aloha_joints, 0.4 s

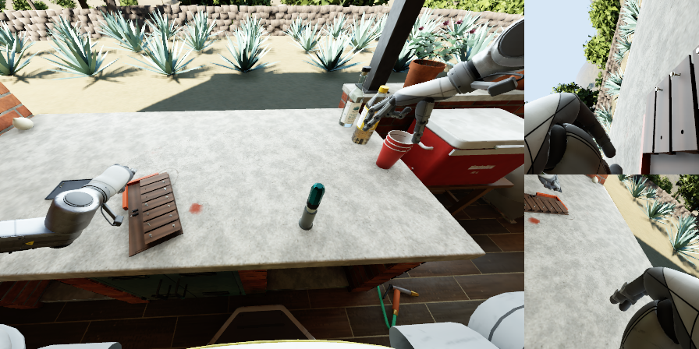R joints 122 101 -113 118 123 -51 -20, 539 -378 281, 0 0 -100, 64 77 0, 104, tips 9 -10 133, 26 112 135, 7 112 136, -11 43 71. L joints 52 96 -97 122 -30 -50 89, 573 468 77, 52 48 -71, -84 42 -34, 2, tips 17 -37 123, 19 -64 124, 7 -47 80, -11 -44 71. Torso joints 608. Base. Camera 134 -3 548, 69 -3 -72, -4 -100 0
[0.913, 1.670, -1.693, 2.136, -0.518, -0.865, 1.559, 0.02, 0.017, -0.037, 0.123, 0.019, -0.064, 0.124, 0.007, -0.047, 0.080, -0.011, -0.044, 0.071, 2.133, 1.761, -1.966, 2.060, 2.151, -0.898, -0.346, 1.00, 0.009, -0.010, 0.133, 0.026, 0.112, 0.135, 0.007, 0.112, 0.136, -0.011, 0.043, 0.071, 0.608, 0.000, 0.000, 0.000]

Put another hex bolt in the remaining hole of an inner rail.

[0.915, 1.682, -1.654, 2.112, -0.299, -0.915, 1.663, 0.00, 0.018, -0.038, 0.123, 0.019, -0.063, 0.124, 0.007, -0.047, 0.080, -0.011, -0.044, 0.070, 2.133, 1.761, -1.966, 2.060, 2.151, -0.899, -0.346, 1.00, 0.009, -0.010, 0.134, 0.026, 0.112, 0.135, 0.007, 0.112, 0.136, -0.011, 0.043, 0.070, 0.608, 0.000, 0.000, 0.000]
